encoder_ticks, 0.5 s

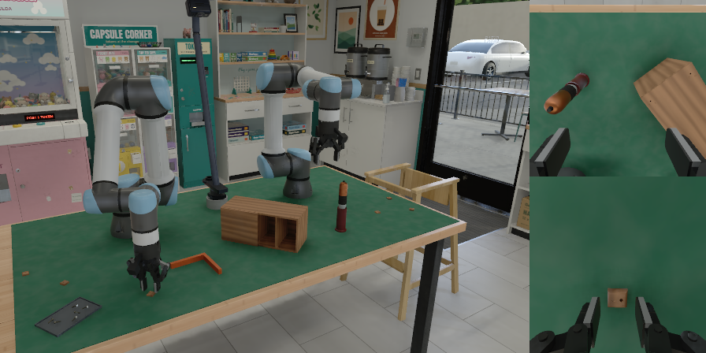R joints -22 16 123 139 90 22, 548 -473 38, 0 0 -100, -69 -72 0, 34. L joints 8 -2 95 93 90 8, 517 220 326, 0 -1 -100, 0 -100 1, 85. Camera 1676 -737 758, -81 48 -32, 51 86 0
1799,2225,3448,3624,3073,2296,34,2140,2030,3127,3109,3072,2140,85

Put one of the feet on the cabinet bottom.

1799,2232,3452,3636,3074,2304,34,2140,2030,3127,3109,3072,2140,85
